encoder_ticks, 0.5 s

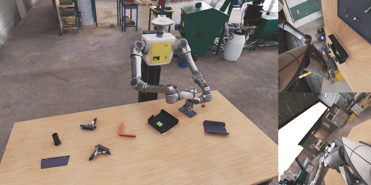R joints 51 23 -29 77 125 -57 22, 650 84 1077, -64 77 4, 77 64 2, 0, tips 22 61 117, 21 38 77, 6 37 76, -10 33 70. L joints 33 24 -19 84 104 -65 -147, 696 33 887, 65 -72 -24, 73 68 -3, 0, tips 19 -45 123, 20 -56 124, 7 -48 69, -11 -46 62. Torso joints 731. Base. Camera 1674 -729 1892, -77 26 -58, 29 95 4
2629,2307,1716,2923,3472,1405,2298,0,22,61,117,21,38,77,6,37,76,-10,33,70,2423,2319,1833,3002,3232,1310,377,0,19,-45,123,20,-56,124,7,-48,69,-11,-46,62,731,0,0,2048

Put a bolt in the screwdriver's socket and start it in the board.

2630,2309,1714,2925,3470,1406,2299,0,24,71,111,22,49,60,6,48,60,-10,45,56,2421,2323,1833,3012,3231,1311,385,0,22,-51,120,21,-52,121,7,-48,69,-11,-46,62,731,0,0,2048
